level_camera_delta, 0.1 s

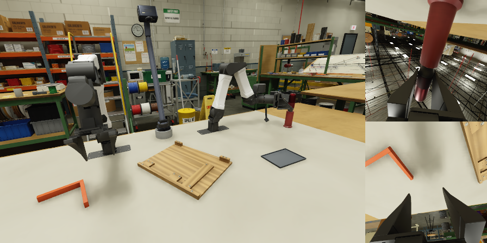R -272 258 461, 12 95 -29, 93 0 37, 75. L 627 279 969, 89 0 -46, 46 0 89, 35. Camera 1161, -2 33 94, 100 5 0

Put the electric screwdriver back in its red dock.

R500500500500500500500 L500502500500500500490
